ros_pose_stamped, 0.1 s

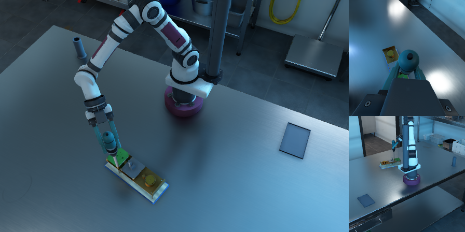R 426 -70 206, 41 49 -77, 77 -64 0, 37. Camera 804 348 1128, -52 -25 -82, -44 90 0
pose: {position: {x: 0.4255, y: -0.0698, z: 0.2065}, orientation: {x: -0.852, y: -0.396, z: -0.309, w: 0.146}}
gripper: {position: 0.0365}

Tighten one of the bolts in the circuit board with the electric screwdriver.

pose: {position: {x: 0.4254, y: -0.0698, z: 0.2039}, orientation: {x: -0.853, y: -0.396, z: -0.309, w: 0.144}}
gripper: {position: 0.0000}
